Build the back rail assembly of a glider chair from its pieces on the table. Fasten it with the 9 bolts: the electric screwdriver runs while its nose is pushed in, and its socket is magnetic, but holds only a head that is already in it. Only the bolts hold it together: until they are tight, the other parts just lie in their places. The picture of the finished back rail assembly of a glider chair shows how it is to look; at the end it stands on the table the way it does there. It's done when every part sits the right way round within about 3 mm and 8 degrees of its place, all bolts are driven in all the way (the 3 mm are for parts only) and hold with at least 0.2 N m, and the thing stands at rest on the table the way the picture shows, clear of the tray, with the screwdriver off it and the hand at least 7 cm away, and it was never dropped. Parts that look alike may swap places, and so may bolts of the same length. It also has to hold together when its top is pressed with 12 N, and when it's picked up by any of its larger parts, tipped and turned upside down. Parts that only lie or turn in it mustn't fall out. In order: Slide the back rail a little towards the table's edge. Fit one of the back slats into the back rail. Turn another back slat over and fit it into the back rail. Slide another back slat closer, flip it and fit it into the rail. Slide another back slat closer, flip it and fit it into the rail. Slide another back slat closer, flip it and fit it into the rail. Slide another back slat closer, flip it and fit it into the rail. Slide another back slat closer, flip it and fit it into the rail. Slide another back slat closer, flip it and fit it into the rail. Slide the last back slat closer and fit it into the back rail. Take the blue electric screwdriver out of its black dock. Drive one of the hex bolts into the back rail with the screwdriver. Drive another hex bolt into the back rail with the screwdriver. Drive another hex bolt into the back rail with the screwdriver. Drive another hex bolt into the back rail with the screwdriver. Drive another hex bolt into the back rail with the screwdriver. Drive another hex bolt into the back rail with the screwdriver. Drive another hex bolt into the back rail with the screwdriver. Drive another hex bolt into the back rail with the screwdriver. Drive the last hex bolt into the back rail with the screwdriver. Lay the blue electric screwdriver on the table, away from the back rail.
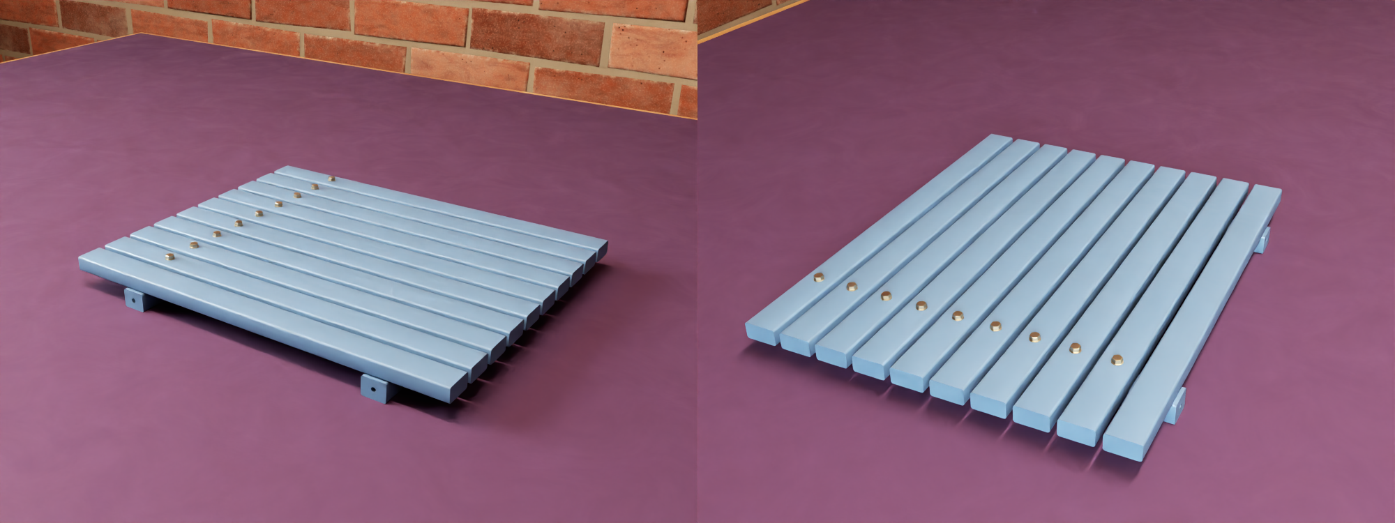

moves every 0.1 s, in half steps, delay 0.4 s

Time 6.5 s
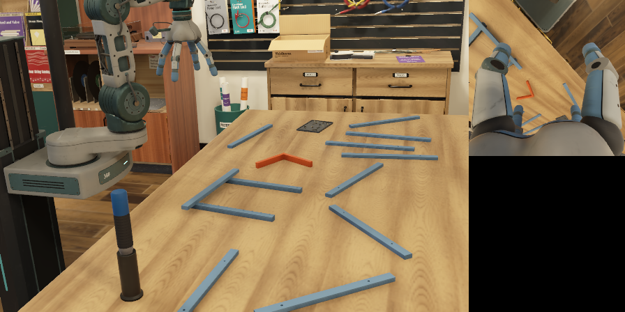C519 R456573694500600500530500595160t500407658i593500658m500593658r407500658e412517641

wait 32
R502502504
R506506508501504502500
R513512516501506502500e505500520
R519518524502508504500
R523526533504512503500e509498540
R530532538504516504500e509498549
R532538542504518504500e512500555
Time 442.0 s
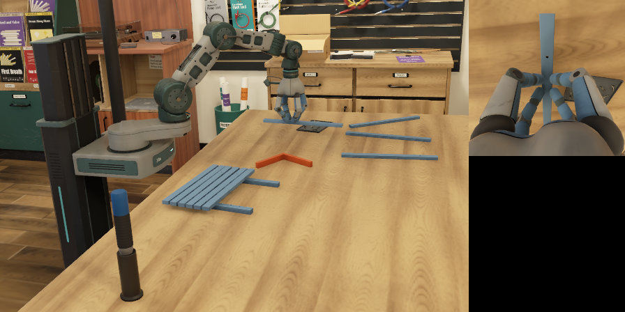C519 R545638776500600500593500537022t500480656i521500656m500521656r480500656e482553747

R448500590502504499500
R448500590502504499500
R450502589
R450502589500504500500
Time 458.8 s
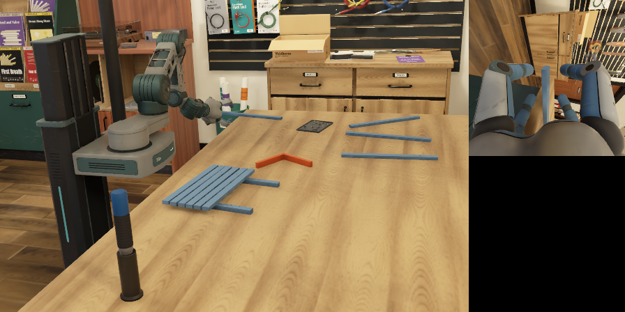C519 R479652863549531582572433483074t500454657i546500658m500546658r454500658e432567812

R504482501458500528500t500501500i499500500m500499500r501500500
R505474503446498536500t500502500i496500499m500496499r504500499
R509470503440496537500t500505499i491500498m500491498r509500498
R526468502440496538500t500510498i484500496m500484496r516500496
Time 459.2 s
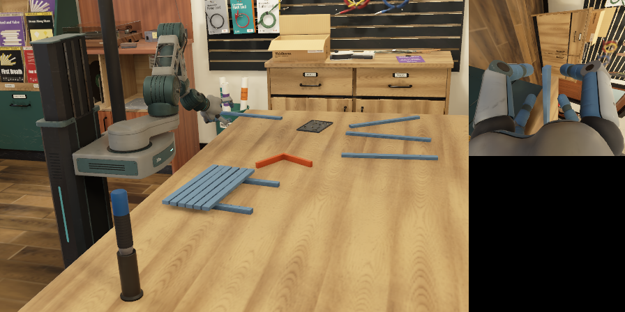C519 R479651862547545576576436491074t500453657i546500658m500546658r454500658e435556798

R546464500442498537500t500514496i479500494m500479494r521500494
R558466499448500533500t500512497r517500495
R560472496452500528500t500497502i508500503m500508503r492500503
R554482492461502523500
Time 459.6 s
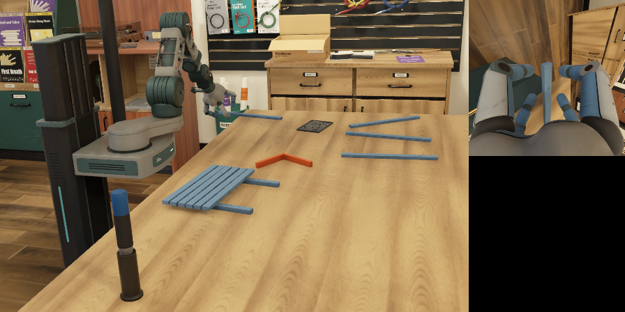C519 R480648862532579553589456512065t500457657i541500656m500541656r459500657e441545781

R550492484468502518500t500494503i513500505m500513505r487500505
R541500485477502513500t500498501r494500502
R533504485482502510500r499500501
R522504489487502506500
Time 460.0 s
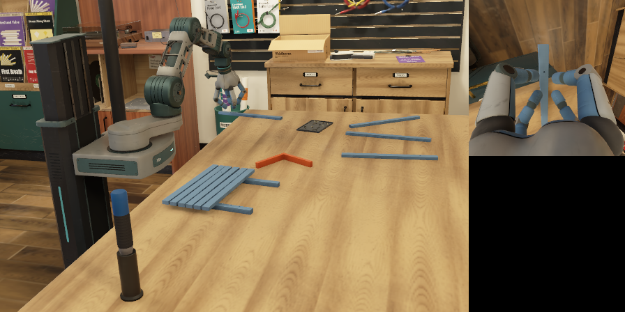C519 R490641860512597520595483524045t500465655i529500654m500530654r471500654e450551786

R516504491491502505500
R513502494495500504500
R509502495496500501500
hold
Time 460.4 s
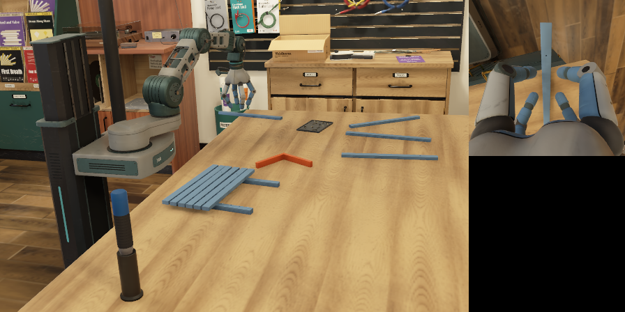C519 R497641857502600504597497526058t500461657i539500657m500539657r461500658e458562793

hold
hold
hold
hold
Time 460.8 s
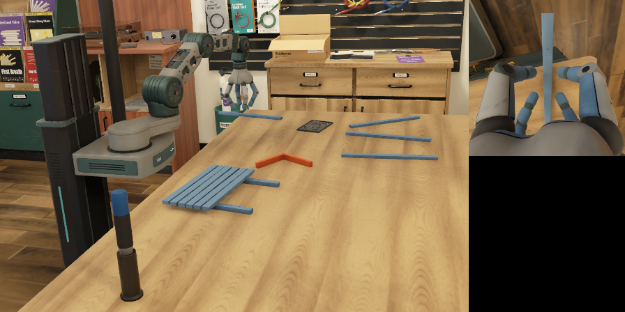C519 R500641855500600500597500525059t500461657i539500657m500539657r462500658e460567795

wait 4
R500506500
R499516503
R499526503
R499530503
R499528503500498500500
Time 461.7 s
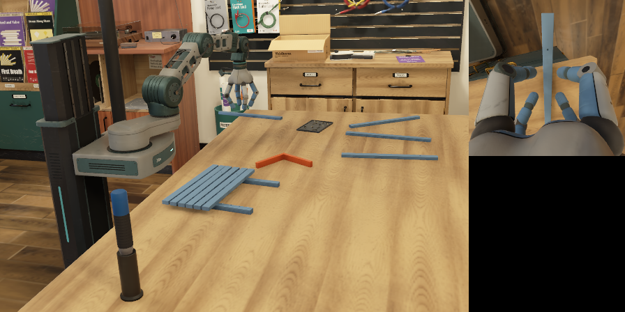C519 R499641855501600500597499525059t500461657i539500657m500539657r462500658e460567796

R501522502
R500516500
R499512498
R500508500
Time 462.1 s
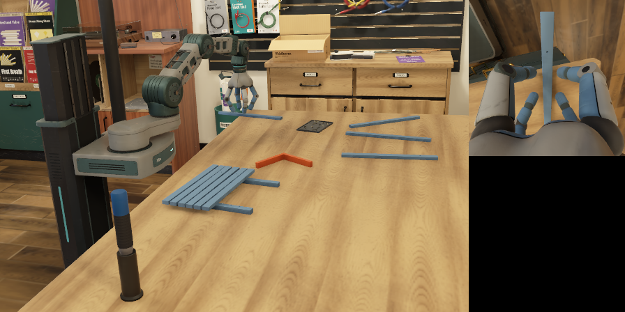C519 R499646856500600500597500525059t500461657i539500657m500539657r462500658e460568796

R500506500
hold
R500502500
hold
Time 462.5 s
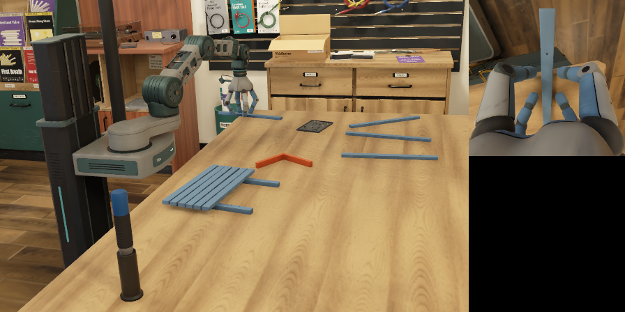C519 R499650856501600500597500526059t500461657i539500657m500539657r462500658e461569797

hold
Rr499500500
hold
R500498500
R500494500r499500500
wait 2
Rt500504500i495500500m500496500r505500500
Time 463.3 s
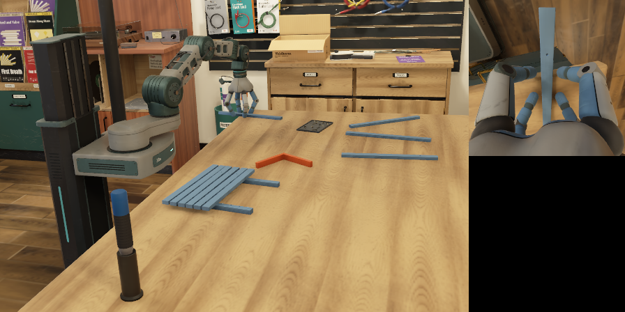C519 R499651856501600500597499526059t500461657i539500657m500539657r462500657e461570797

Rt500505500m500495500
Ri495500500r505500500
Rt500505500i495500500m500495500r505500500
Rt500505500i495500500m500495500r505500500
Rt500505500i495500500m500495500r505500500
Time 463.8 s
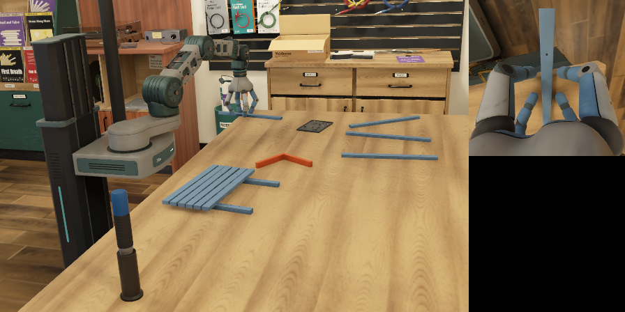C519 R499650856501600500597499526057t500462657i538500657m500538657r461500658e461570797

Rt500505500i495500500m500495500r505500500
Rt500505500i495500500m500495500r505500500
Rt500505500i495500500m500495500r505500500
Rt500505500i495500500m500495500r505500500
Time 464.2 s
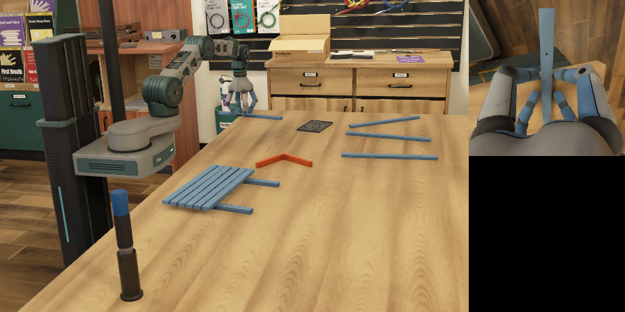C519 R499650856501600500597499526045t500468657i532500657m500532657r468500658e461570797

Rt500499500i499500500m500495500r505500500
Rt500503498i496500498m500496498r504500498
Rt500507496i489500495m500490495r511500495
Rt500512495i482500492m500484492r517500492
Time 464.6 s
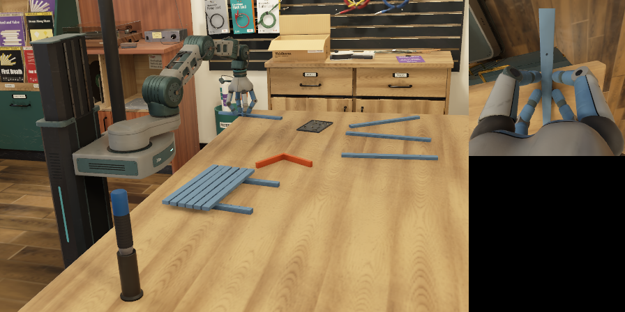C519 R499650856501600500597499526034t500474658i526500657m500527657r473500658e461570797

Rt500508497i487500494m500488494r513500494
Rt500501500i497500499m500497499r504500498
Rt500502500i496500499m500497499r504500498
Rt500502499i495500498m500495498r505500497
Rt500503499i494500497m500494497r507500497
